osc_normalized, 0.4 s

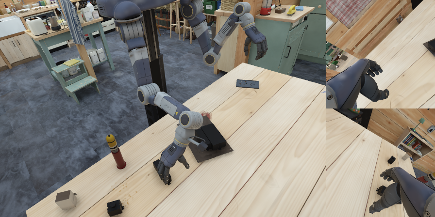R 532 -417 860, 10 3 -99, -24 -97 -5, 90, tips 15 -6 125, 21 100 126, 4 99 126, -13 100 122, -27 99 105. L 444 268 1083, 0 0 -100, -98 18 0, 54, tips 15 -12 124, 21 -81 125, 4 -81 126, -13 -82 122, -27 -84 109. Base. Camera 885 -703 1562, -62 47 -62, 67 73 -12

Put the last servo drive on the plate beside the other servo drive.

[-0.091, -0.031, -0.009, -0.012, 0.044, 0.000, -0.65, -0.001, 0.038, 0.000, 0.000, -0.051, 0.000, 0.000, -0.053, 0.000, 0.000, -0.060, 0.000, 0.001, -0.046, 0.023, 0.000, 0.000, 0.000, 0.000, 0.000, 0.000, -0.12, 0.000, 0.000, 0.000, 0.000, 0.000, 0.000, 0.000, 0.000, 0.000, 0.000, 0.000, 0.000, 0.000, 0.000, 0.000, 0.000, 0.000, 0.000]
